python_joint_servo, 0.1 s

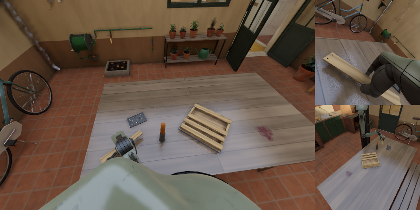R joints -87 -6 121 -1 -77 -1, 90 449 58, 4 1 -100, 4 100 1, 18, tips 19 28 149, 21 77 150, 8 54 76, -13 51 68. Torso joints 629. Base. Head 50 50. Camera 80 59 845, 41 49 -77, 76 -64 0
arm.servo_j([-1.525, -0.100, 2.112, -0.018, -1.346, -0.023])
arm.gripper.move(0.018)
arm.move_thumb(0.019, 0.028, 0.149)
arm.move_index(0.021, 0.077, 0.150)
arm.move_middle(0.008, 0.054, 0.076)
arm.move_ring(-0.013, 0.051, 0.068)
torso.move(0.629)
base.move(0.000, 0.000, 0.000)
head.move(0.871, 0.872)

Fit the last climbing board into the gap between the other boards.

arm.servo_j([-1.466, -0.056, 2.151, -0.008, -1.429, -0.039])
arm.gripper.move(0.004)
arm.move_thumb(0.021, 0.043, 0.146)
arm.move_index(0.022, 0.065, 0.146)
arm.move_ring(-0.013, 0.050, 0.068)
head.move(0.868, 0.873)
